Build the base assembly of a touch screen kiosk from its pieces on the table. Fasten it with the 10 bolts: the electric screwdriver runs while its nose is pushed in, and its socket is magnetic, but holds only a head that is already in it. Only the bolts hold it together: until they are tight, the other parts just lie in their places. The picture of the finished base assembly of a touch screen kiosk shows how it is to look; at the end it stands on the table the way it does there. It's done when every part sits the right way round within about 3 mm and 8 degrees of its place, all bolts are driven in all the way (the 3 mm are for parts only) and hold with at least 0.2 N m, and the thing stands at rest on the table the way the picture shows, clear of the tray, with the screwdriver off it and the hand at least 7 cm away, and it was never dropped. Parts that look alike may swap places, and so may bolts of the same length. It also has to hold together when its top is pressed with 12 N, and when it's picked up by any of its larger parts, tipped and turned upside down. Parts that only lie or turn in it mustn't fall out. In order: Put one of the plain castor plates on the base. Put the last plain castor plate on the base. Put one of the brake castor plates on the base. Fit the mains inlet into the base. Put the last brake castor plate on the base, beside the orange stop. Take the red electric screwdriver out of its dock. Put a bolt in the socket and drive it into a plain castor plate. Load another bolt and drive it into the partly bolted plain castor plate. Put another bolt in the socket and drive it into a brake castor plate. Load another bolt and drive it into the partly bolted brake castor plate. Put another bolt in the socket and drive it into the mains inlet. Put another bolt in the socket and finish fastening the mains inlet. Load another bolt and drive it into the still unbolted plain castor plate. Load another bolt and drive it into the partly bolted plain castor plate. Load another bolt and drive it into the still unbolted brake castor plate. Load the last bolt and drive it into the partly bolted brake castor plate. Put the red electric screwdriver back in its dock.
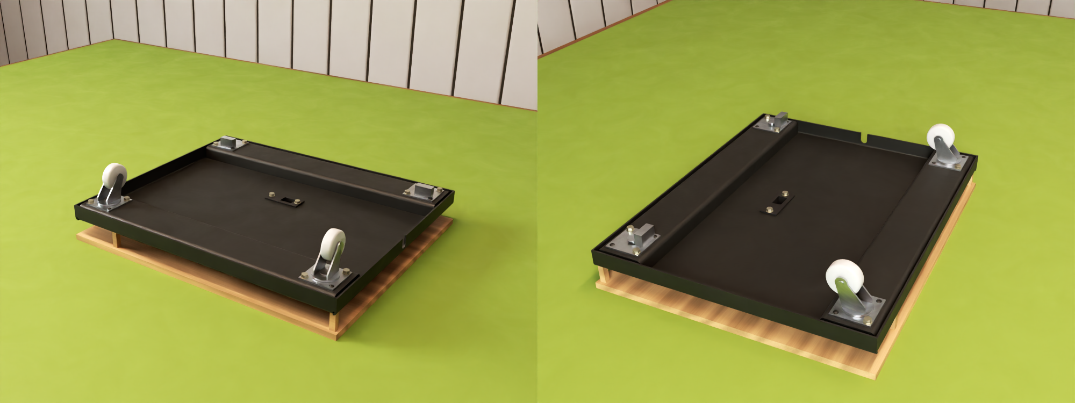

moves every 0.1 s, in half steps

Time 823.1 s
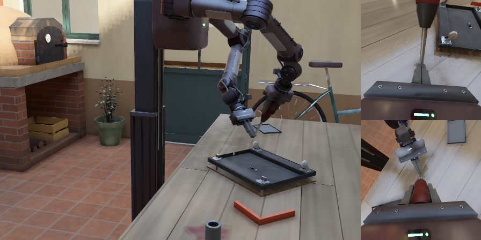C515 R593608683472586542593513535035e563504614 L583638698541568440417501444001e573539793

hold
hold
hold
hold
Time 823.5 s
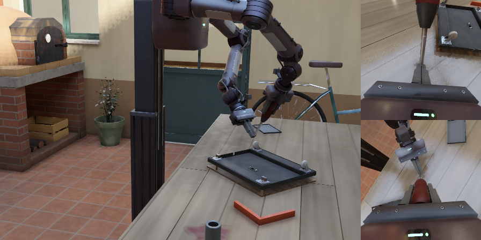C515 R593608683472586542593513535035e563504614 L583638698541568440417501444001e573539793

hold
hold
hold
hold
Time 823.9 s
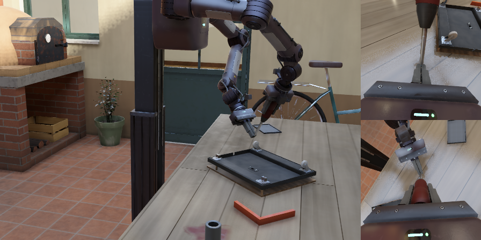C515 R593608683472586542593513535035e563504614 L583638698541568440417501444002e573539793

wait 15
L498500498500500500514
L498500498500500500508
hold
hold
hold
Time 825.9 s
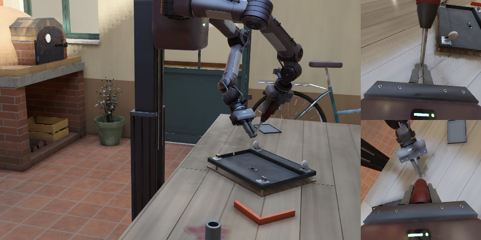C515 R593608684471586542593514535035e563504614 L583638698541568440417501444009e573539792

hold
R498494496
R501486494
R501478484500502500500 L496496502
R501472470498506500500 L492492505
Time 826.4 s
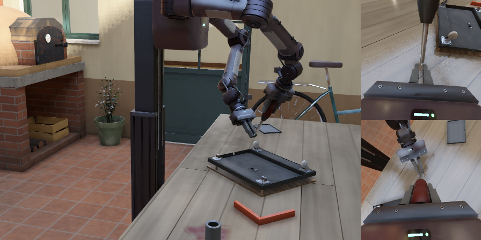C515 R594605682471586542593514535035e562503613 L583638698541568440417501444009e573539793

R498464454496512500500e485470465 L489480513
R493460435492518499500 L484462521
R489460421488522499500 L480446526502500500500e486468547
R483464414488526501500 L479432530504500502500e475460564
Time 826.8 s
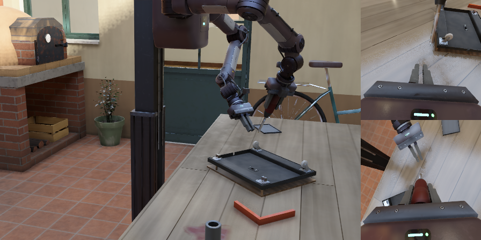C515 R593598669477589539597515521035e556496601 L580631703541569440417501444009e571534799

R481466410488528501500e451470442 L491422537509500507500
R482472406486528501500 L508426543517500511500
R483480410486528499500 L524442546525500518500
R485488418488524501500 L532458547530500521500
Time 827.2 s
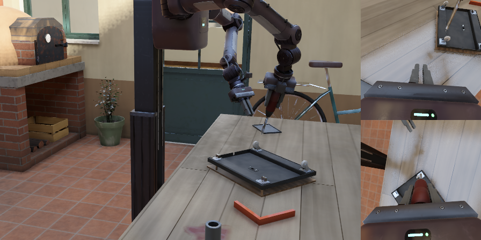C515 R589592649486593534599516498035e544491588 L582615712535579449417501444009e566518812

R486494427490522501500 L536466549534502521500e518446503
R486496427488524499500e462490473 L540468552536502525500e542448481
R482498424488524499500 L543464556540500527500e557452465
R481496418488526501500 L545462560542498526500
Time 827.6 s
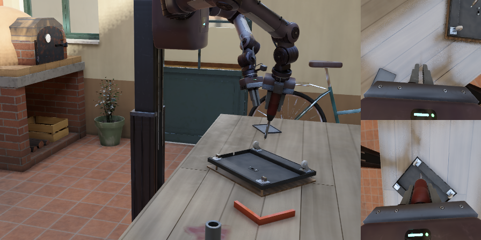C515 R587592632492596528597514479035e534488581 L590608722519594471416500446009e572507810

R477494410486528501500 L543462560542498526500
R480492406484530499500e446510473 L540464554538498523500
R478496406484530499500 L529470539529498516500e542476457
R478500406486530501500e457508482 L516480525517498511500
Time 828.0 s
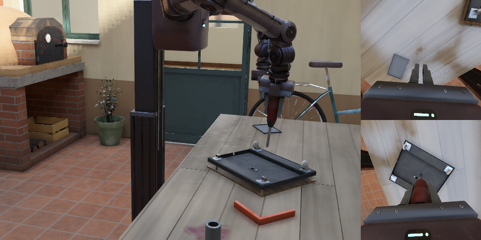C515 R582592611497598518589511457035e522489575 L598601733503600496416501446009e581502802

R480506406486530501500 L507492513e518488479
R476516406486530501500e467514489 L501500506504500502500
R481516410486528499500e475508490 Le507498493
R483524418486526499500
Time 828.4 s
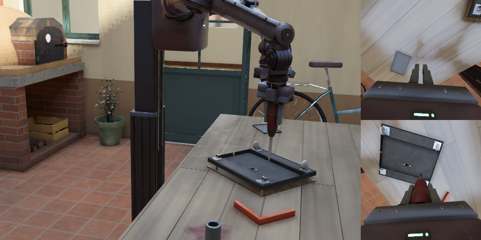C515 R579594590500600508577505437035e513492572 L600599735501600500416500446009e583500800

R480534432488522501500
R488528451492516499500
R492526473494508499500 L498498502
R495522490496504500500
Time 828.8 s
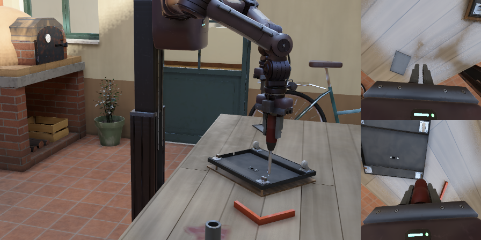C515 R576602578500600501569501427035e511495571 L599600735500600500416500445009e583500800

R496512500
R496504504
hold
hold
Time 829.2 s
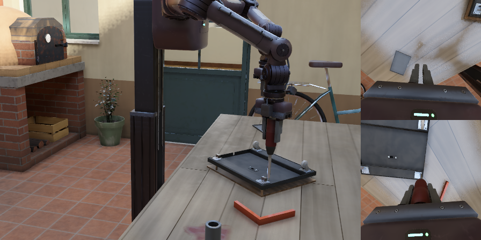C515 R575604578501600501568500427035e512496571 L599600735500600500416500445009e583500800

hold
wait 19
R500498502
R500504502
R498506502
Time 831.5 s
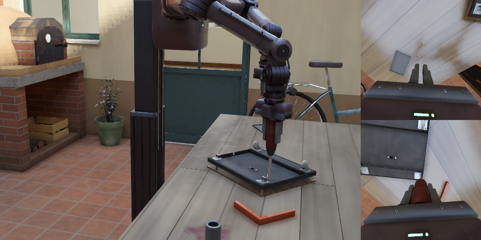C515 R576605578501600501568500427035e512496571 L599600735500600500416500445009e583500800

R498504502
R498500502
R498498502
R498498502
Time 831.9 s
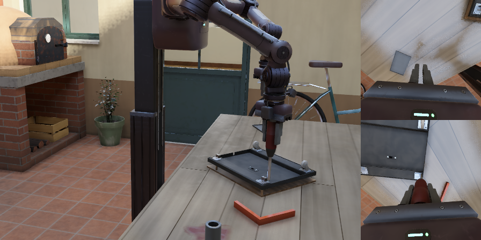C515 R576606578500600501568500427035e512497572 L599600735500600500416500445009e583500800

R498498504
R498496506
R496496504
R496496502
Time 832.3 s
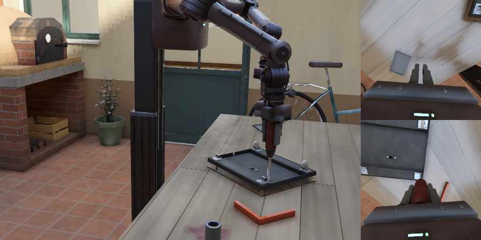C515 R576607578501600500568500427035e512497571 L599600735500600500416500445009e583500800

R498496498
hold
R502496500
R502496502
